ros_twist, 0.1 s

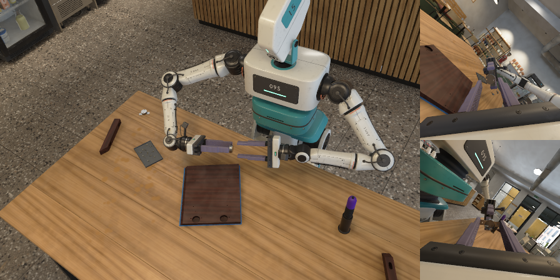R 371 -111 197, -31 95 5, 85 25 47, 56. L 356 -59 192, 31 -95 -7, -43 -21 88, 47. Base. Camera 1304 521 1479, -54 -41 -74, -52 85 -10

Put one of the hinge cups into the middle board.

right_twist: {linear: {x: 0.051, y: 0.023, z: 0.027}, angular: {x: -0.31, y: -0.43, z: 0.00}}
right_gripper: {position: 0.046}
left_twist: {linear: {x: 0.048, y: 0.161, z: 0.070}, angular: {x: 0.13, y: 0.62, z: 0.18}}
left_gripper: {position: 0.047}
cmd_vel: {linear: {x: 0.000, y: 0.000}, angular: {z: 0.00}}
